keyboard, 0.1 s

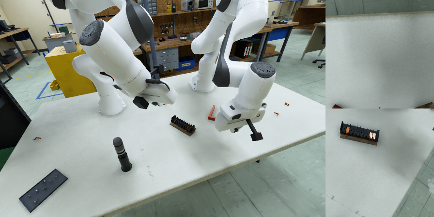R -41 289 436, 41 86 29, 80 -18 -58, 12. L 273 468 465, -5 99 11, -96 -2 -27, 1. Camera 1360, -4 59 81, 100 7 0

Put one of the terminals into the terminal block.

R> d9 f2 s4 i5 e5 l1 L> a10 r13 s3 k3 q4 j1 x1
